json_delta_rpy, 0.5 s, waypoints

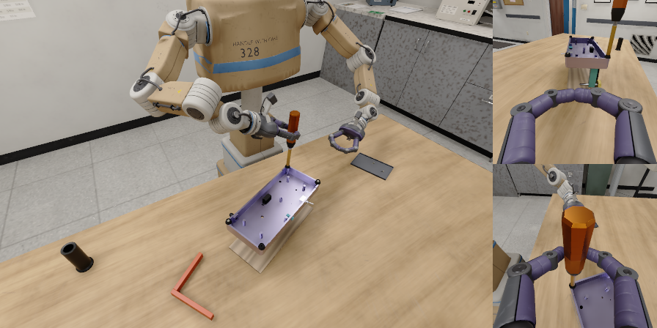R 444 -119 296, -1 89 -46, 100 1 0, 22, tips 0 -19 145, 0 20 146. L 474 83 157, 33 -93 -15, -94 -34 8, 0, tips 0 6 130, 0 -6 131. Base. Camera 911 -528 717, -65 35 -68, 49 87 -2

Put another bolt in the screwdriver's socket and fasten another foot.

{"right": {"position": {"x": -0.7, "y": -0.1, "z": -5.0}, "rotation": {"roll": 0.1, "pitch": 0.8, "yaw": -0.6}, "grip": 0.06, "thumb": {"thumb_x": 0.0, "thumb_y": 27.7, "thumb_z": -13.8}, "index": {"index_x": 0.0, "index_y": -39.2, "index_z": -21.1}}, "left": {"position": {"x": 0.0, "y": -0.3, "z": 0.0}, "rotation": {"roll": -0.1, "pitch": 0.0, "yaw": 0.0}, "thumb": {"thumb_x": 0.0, "thumb_y": -1.4, "thumb_z": -0.7}, "index": {"index_x": 0.0, "index_y": 3.9, "index_z": -2.1}}, "base": {"forward": 0.0, "left": 0.2, "turn_left": 0.0}}
